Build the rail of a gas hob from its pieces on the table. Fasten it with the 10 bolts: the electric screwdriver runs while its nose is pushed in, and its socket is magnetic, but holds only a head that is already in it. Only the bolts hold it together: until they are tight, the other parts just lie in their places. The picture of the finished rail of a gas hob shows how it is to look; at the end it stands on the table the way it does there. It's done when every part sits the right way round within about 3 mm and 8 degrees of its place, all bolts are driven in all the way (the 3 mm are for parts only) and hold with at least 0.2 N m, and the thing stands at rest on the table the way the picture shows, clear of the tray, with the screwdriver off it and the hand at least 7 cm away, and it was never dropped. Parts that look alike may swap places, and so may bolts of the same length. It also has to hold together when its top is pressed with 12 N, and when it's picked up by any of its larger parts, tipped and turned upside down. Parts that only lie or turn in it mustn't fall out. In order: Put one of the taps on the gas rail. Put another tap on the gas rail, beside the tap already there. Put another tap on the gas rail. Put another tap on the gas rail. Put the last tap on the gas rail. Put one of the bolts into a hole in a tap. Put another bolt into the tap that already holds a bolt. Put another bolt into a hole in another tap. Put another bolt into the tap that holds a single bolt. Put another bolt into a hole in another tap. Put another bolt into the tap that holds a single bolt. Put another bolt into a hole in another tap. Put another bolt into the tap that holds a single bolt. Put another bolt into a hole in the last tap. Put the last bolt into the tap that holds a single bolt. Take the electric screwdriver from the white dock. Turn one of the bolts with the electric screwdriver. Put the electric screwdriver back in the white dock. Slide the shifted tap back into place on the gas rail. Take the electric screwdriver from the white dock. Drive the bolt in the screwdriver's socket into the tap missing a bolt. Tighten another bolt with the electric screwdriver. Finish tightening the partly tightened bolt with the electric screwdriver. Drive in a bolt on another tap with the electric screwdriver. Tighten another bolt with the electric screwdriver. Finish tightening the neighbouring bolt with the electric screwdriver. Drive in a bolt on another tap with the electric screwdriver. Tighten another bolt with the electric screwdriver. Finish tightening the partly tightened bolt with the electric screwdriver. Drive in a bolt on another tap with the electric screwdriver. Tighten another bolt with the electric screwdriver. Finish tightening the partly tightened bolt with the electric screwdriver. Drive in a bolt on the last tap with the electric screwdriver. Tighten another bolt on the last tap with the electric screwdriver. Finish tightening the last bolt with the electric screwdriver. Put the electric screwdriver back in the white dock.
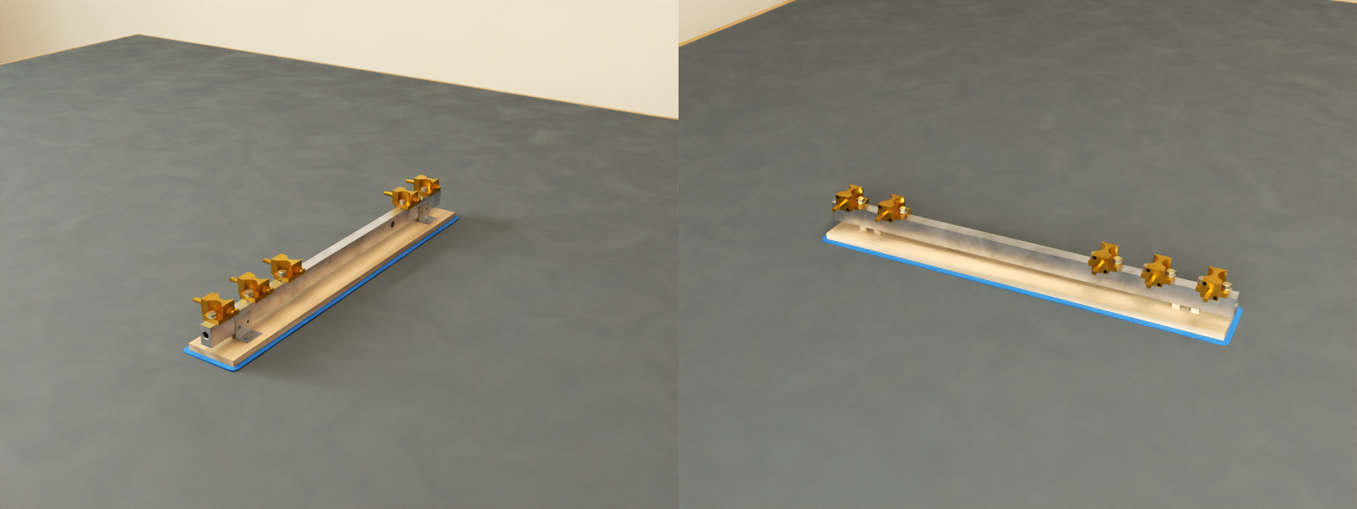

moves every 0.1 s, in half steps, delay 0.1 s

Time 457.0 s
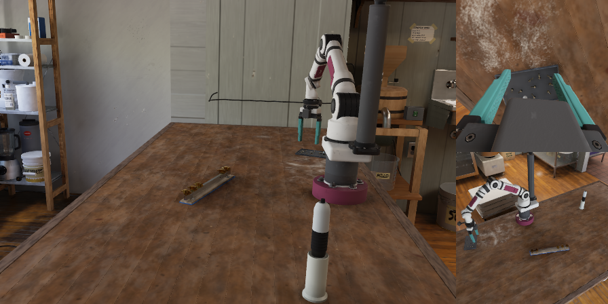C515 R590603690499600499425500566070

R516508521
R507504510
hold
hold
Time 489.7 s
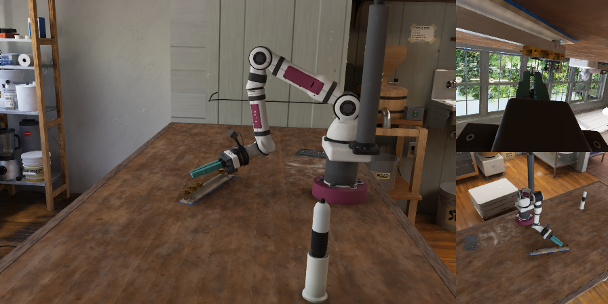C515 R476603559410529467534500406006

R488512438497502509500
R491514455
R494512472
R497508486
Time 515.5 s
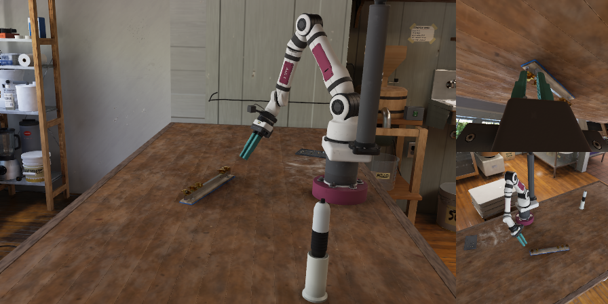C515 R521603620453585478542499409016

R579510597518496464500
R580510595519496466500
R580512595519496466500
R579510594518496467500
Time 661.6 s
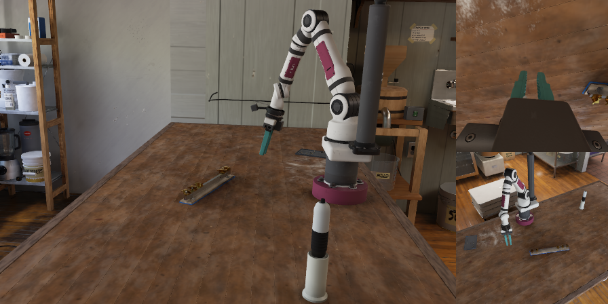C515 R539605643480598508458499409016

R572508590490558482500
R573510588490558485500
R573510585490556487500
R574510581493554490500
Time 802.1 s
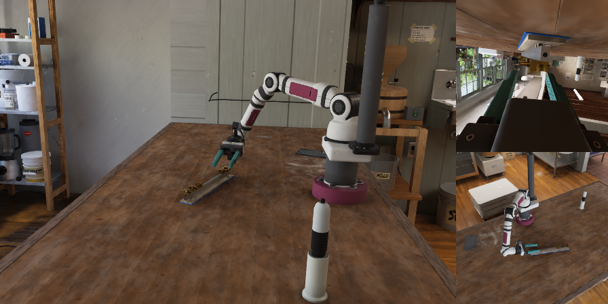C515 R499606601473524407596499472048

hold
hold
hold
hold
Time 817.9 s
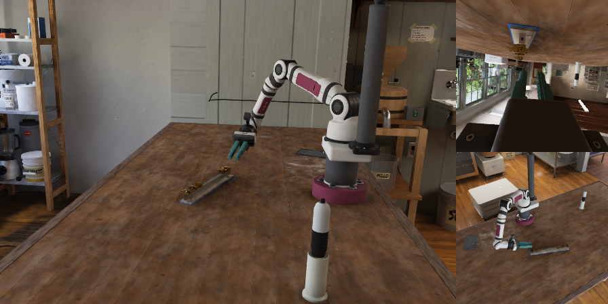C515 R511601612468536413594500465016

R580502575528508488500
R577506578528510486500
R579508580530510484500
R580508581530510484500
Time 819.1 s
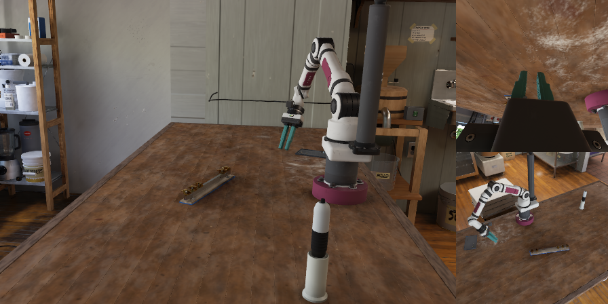C515 R562604660472586459582499443016

R582510580527512478500
R583514581525510480500
R584516580525510480500
R582518580524510479500
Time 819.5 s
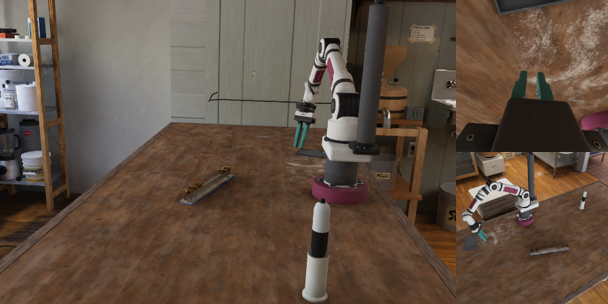C515 R580606676481595477577499436016

R580518578524512479500
R577518573521510481500
R571518567518508484500
R561520557514506486500
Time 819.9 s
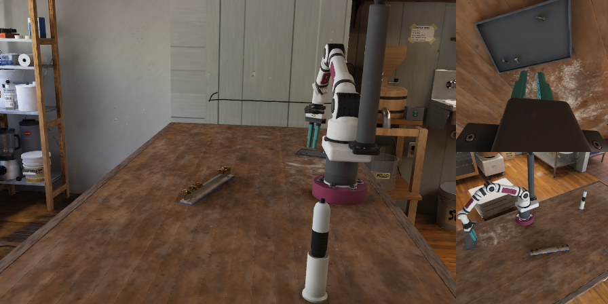C515 R596609691493599492571499430016

R550518546510504490500
R537520534506502494500
R524520524
R513514513
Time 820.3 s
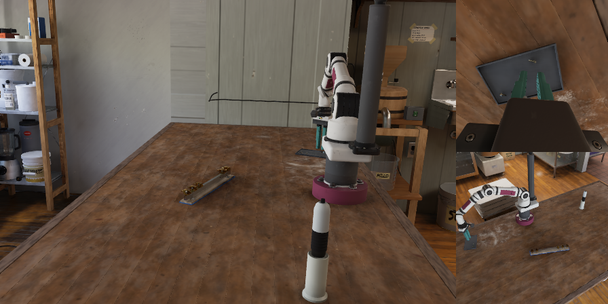C515 R607613701500600498569499428016

hold
hold
R499500501
R499500501501500499500
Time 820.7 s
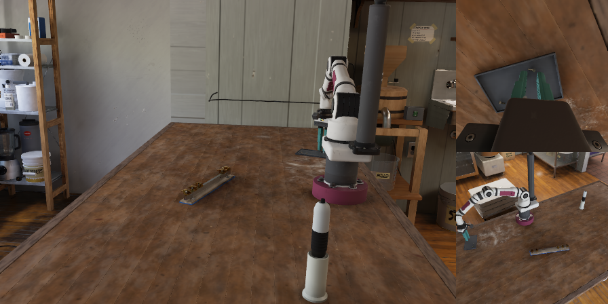C515 R609615702500600499569499428016

hold
hold
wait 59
R500500500500500500503
R500504500
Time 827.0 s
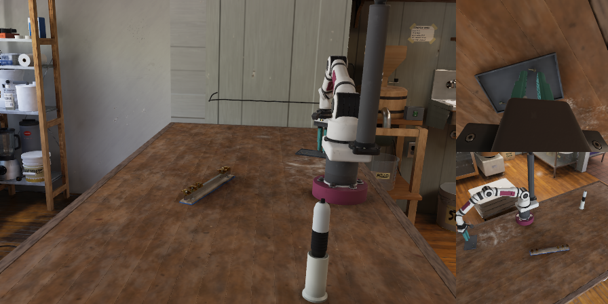C515 R609615702501600499569499428016

R500510503
R500512503
R501510501503500500500
R501508501
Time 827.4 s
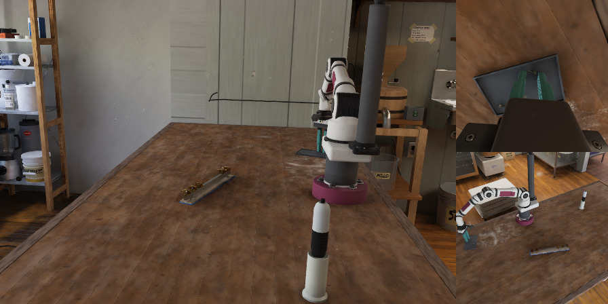C515 R609617703501600499569499428019

R501506501
hold
hold
R500500500500500500491
hold
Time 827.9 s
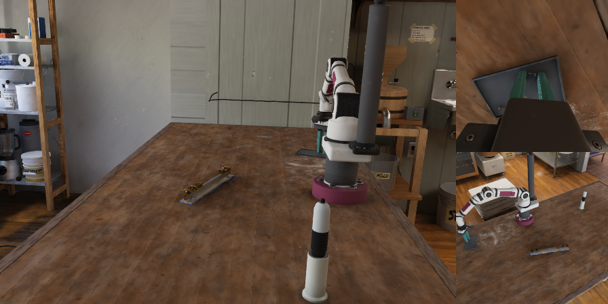C515 R609618703501600500569500428019

hold
hold
hold
hold
R500500500500500500496
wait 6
R499498499
R491496497
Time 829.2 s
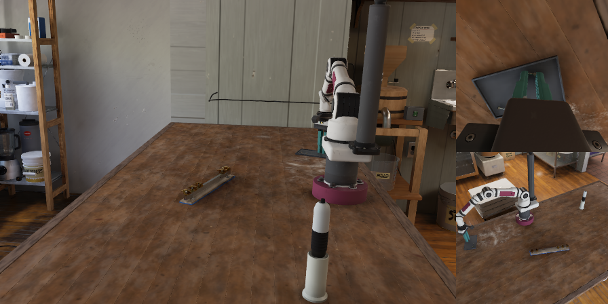C515 R609618703501600500569500428013

R484494493
R484500493
R489506494
hold
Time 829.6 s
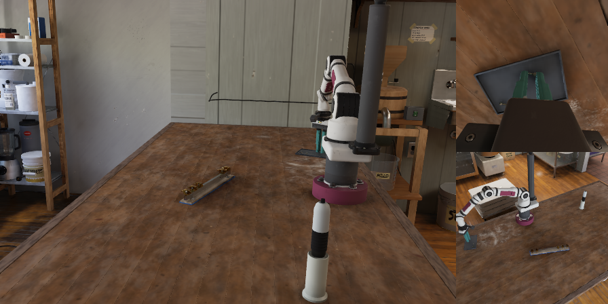C515 R607617702501600501569500428013

hold
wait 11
R500500500500500500514
R500500500500500500506
hold
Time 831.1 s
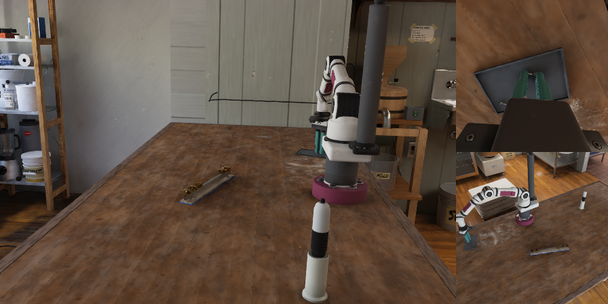C515 R606618702501600500569500428013

hold
R500496500
R499490499
R499484499500492500497
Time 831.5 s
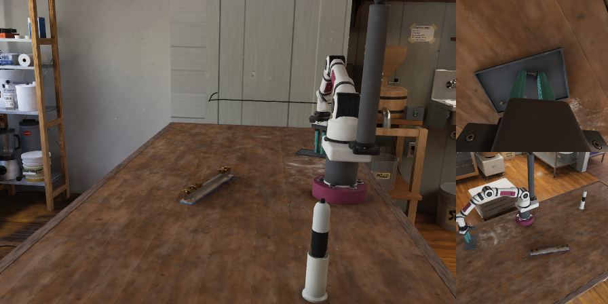C515 R606617702501600500569500428019

R499480501500474500500
R500482503500456500500
R500488503499442499500
R500492503499434499500
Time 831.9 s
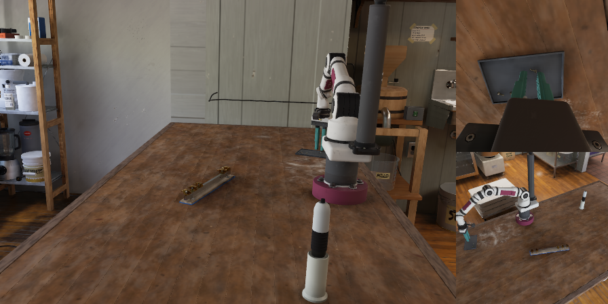C515 R606614702501600501584500445016

R497496503500432500500
R497498503500432500500
R499500504500432500500
R500500503500432500500
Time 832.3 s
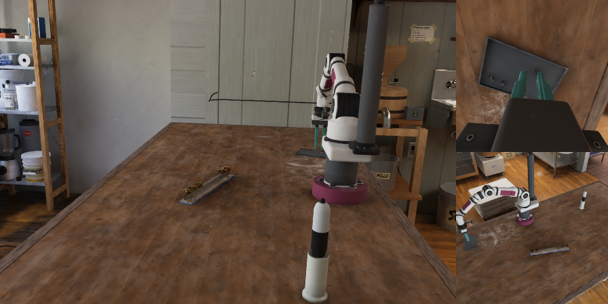C515 R605613703500600501600500492016

R500502503499432499500
R500502503499432499500
R499504504500432500500
R500506503500436500500
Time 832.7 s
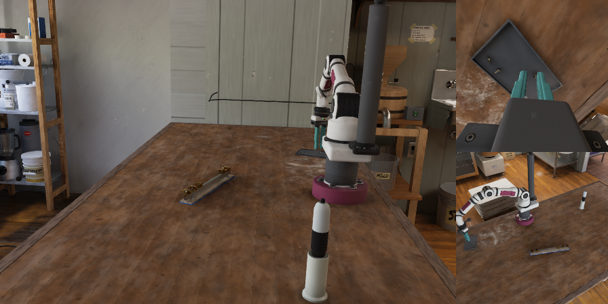C515 R605613704500600500591500540016

R500510503501446499500
R500510503501464499500
R500506503500482500500
hold
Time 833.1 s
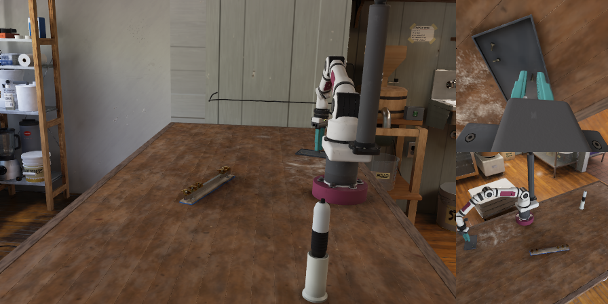C515 R605615704500600501573500568016

hold
hold
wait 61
R500500500500500500494
R500504500
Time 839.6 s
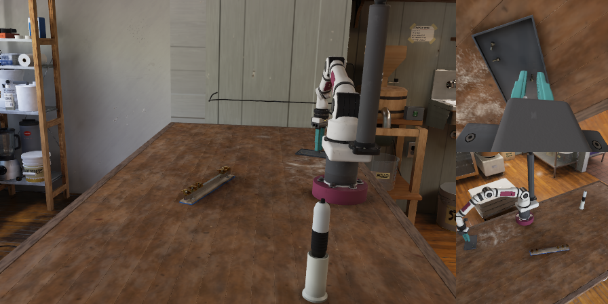C515 R605615704500600500572500569016

R500510500
R500512500
R500510500
R500506500
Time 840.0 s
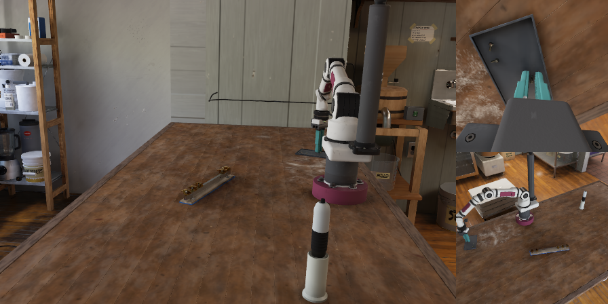C515 R605617704500600500572500569009

R500504500
hold
hold
R500500500500500500491
hold
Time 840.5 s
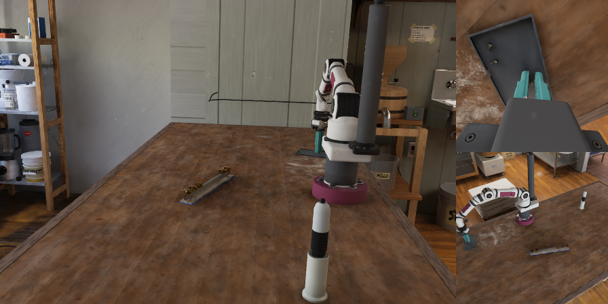C515 R605618704500600500572500569009

hold
hold
hold
hold
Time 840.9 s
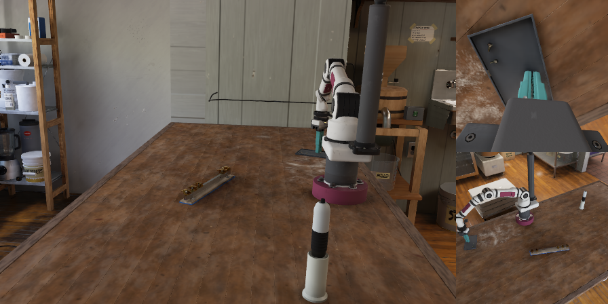C515 R605618704500600500572500569002

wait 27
R500500500500500500514
R500500500500500500510
hold
hold
hold
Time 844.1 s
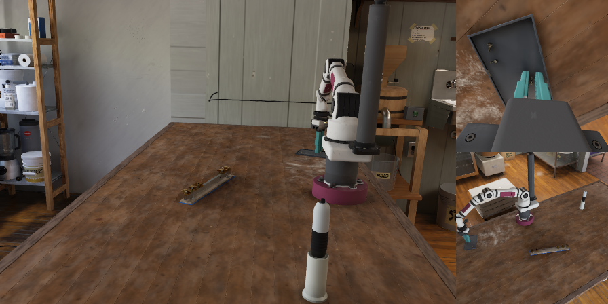C515 R605618704500600500572500569012

R504500496501500501500
R507498493
R510498490503500503500
R511498489503500503500
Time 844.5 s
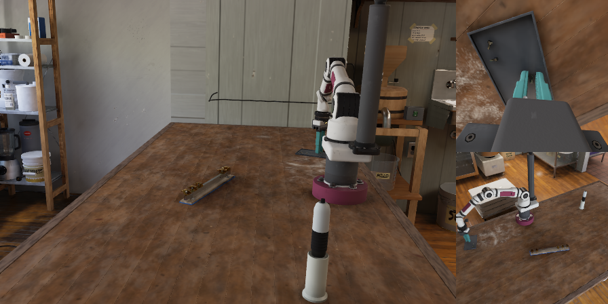C515 R606617703499600501572500569012

R511498489503500503500
R508498491
R504504496
R501506499
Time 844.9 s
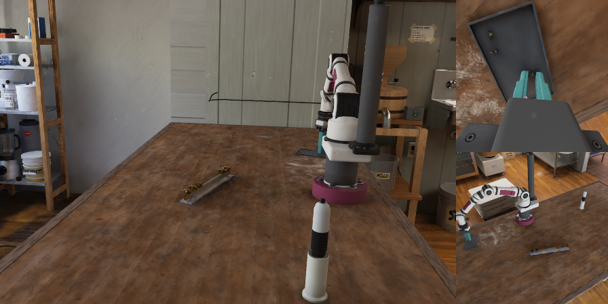C515 R608617701497600503572500569012

R500504500
hold
hold
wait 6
R500502500500500500494
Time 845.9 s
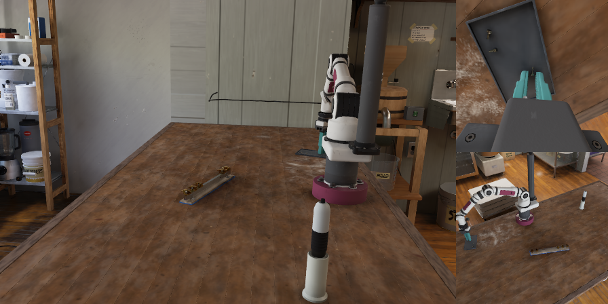C515 R608618701498600503572500569012

hold
hold
hold
hold
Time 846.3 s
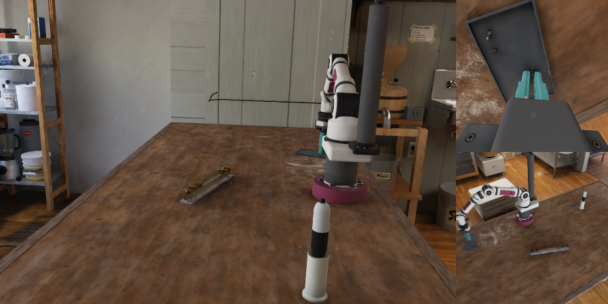C515 R608618701498600503572500569006

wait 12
R500498500
R500494500
R500492500
R497488497
R489474489499502499500
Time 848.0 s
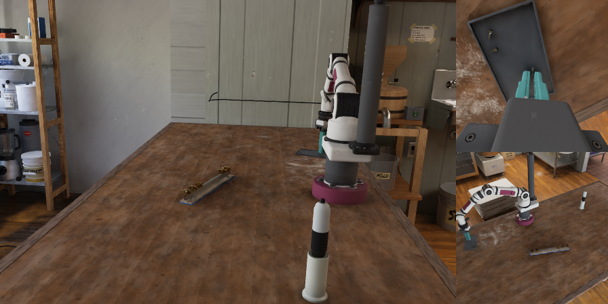C515 R608617701498600503572500569006

R473462473496506496500
R449462453487516490500
R431466436480524486500
R423472422474530483500
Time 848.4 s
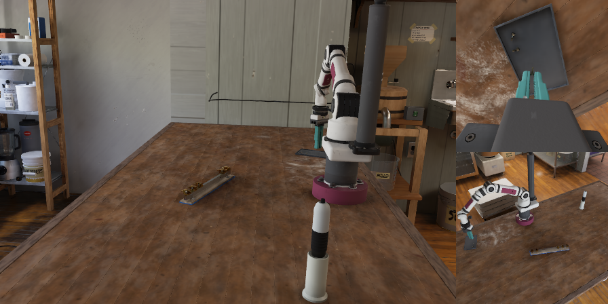C515 R600610694503600498577499563006

R421478415472532483500
R423484413469534483500
R424486415467536485500
R421490415465536488500
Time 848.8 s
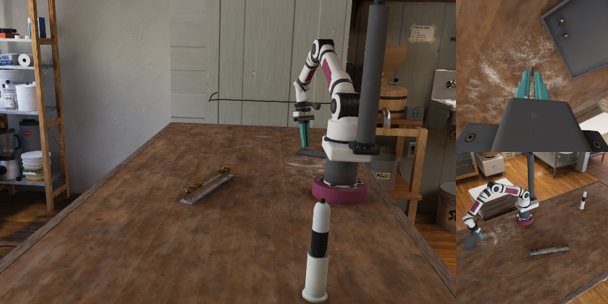C515 R584605677512597477590499544006

R416492415463536489500
R414490416463536492500
R411490416463536495500
R409490416462536496500
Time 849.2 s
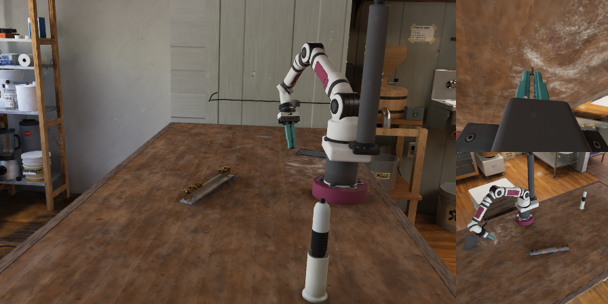C515 R567603660510587452598500520006

R407492415462536499500
R407492418463538500500
R406494419463538503500
R409494422463538506500
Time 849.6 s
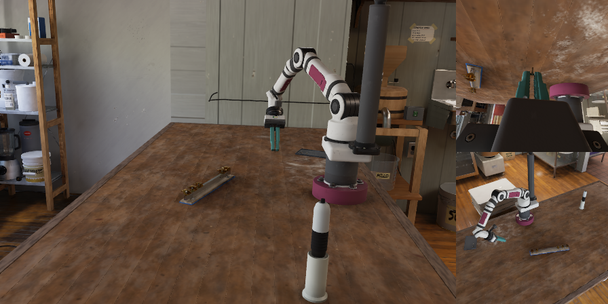C515 R548601643496572431600500494006

R411496422465536507500
R409496422465536510500
R407500423466536512500
R409502425468536513500
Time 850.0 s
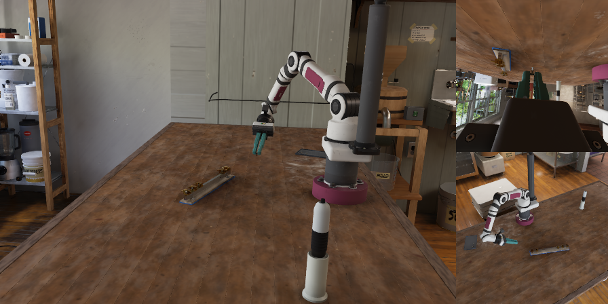C515 R529601627474552419595500470006

R413504426470534513500
R417506433473530513500
R424508440479526513500
R436510451485520510500
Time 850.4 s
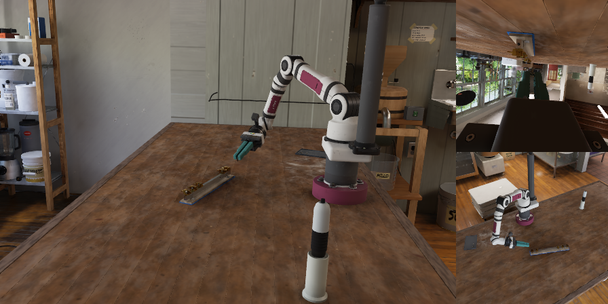C515 R511602612453533418587500450006

R451512461490514507500
R467516474
R480514483499504501500
R490508493
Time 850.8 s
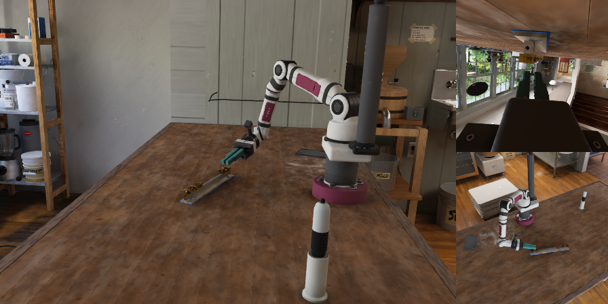C515 R502605605446526420583500444006

R497504497
hold
hold
hold
hold
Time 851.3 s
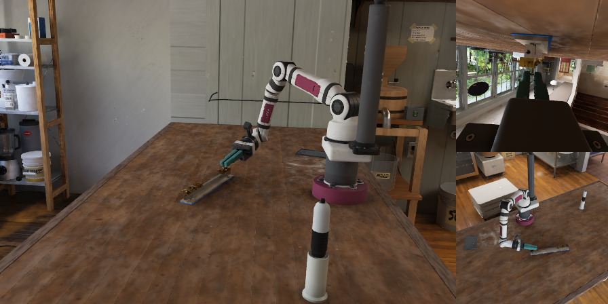C515 R501606604445526421582500443006

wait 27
R500502500
R499506501
R500510503501500501500
R500510503
hold
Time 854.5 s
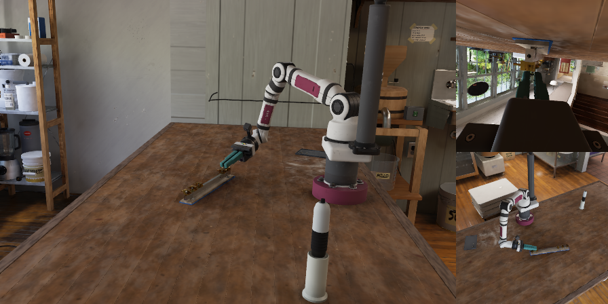C515 R501607604445526421582501443006

R500502500
hold
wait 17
R500502500500500497500
hold
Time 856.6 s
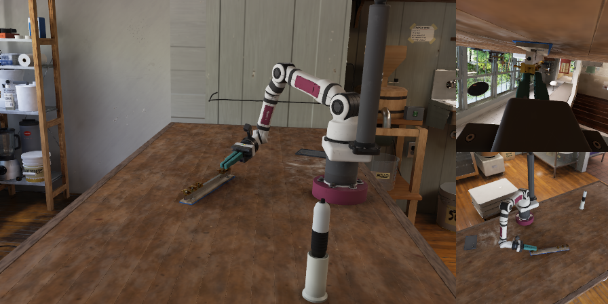C515 R501608604445526421582501443006

R500500500500498500500
hold
hold
hold
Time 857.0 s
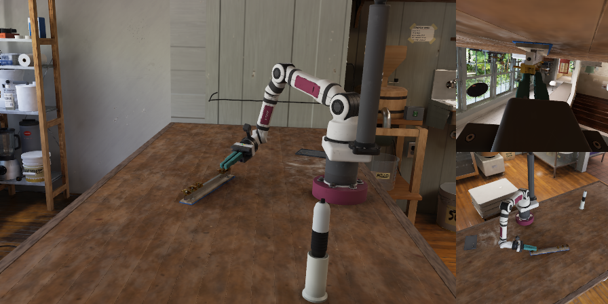C515 R501608604446526420583500444006

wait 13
R500500500500500500503
hold
hold
hold
hold
hold
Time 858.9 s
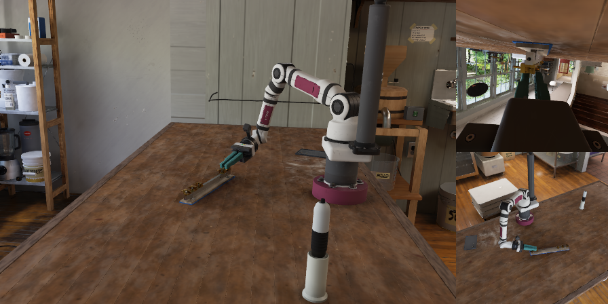C515 R501608604446526420583500444009

hold
hold
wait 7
R500500500500500500539
R500496500
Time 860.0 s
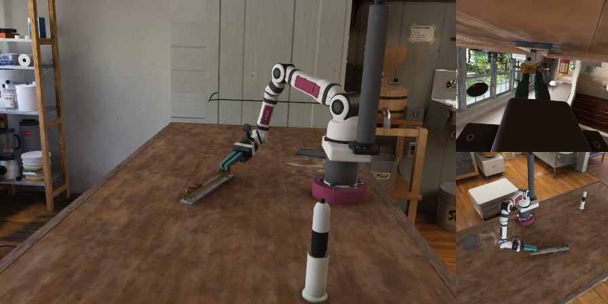C515 R501608604446526420583500444009

R500492500
R500490500
R500490500
hold
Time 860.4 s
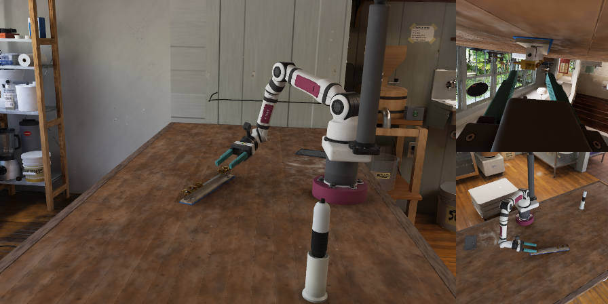C515 R501606604446526420583500444048

R500496500
hold
hold
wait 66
R503498503500500500468
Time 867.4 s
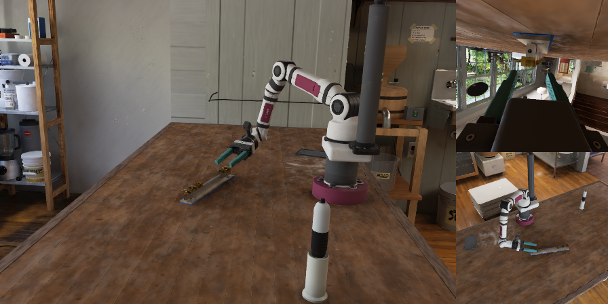C515 R501606604446526420583500444048

R511488511501500499500
R526478522504500496500
R546478545515498490500
R563484567524496484500
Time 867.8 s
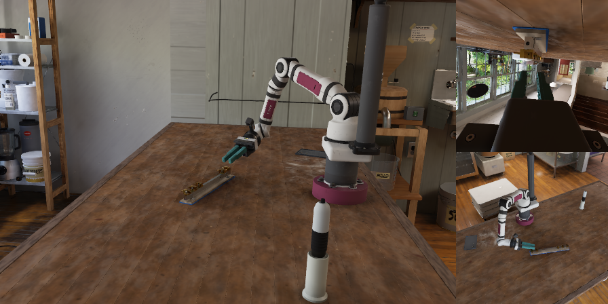C515 R505603608446530421583500444016

R573494583531494480500
R576500588535492478500
R577504590537492477500
R577506590538492476500
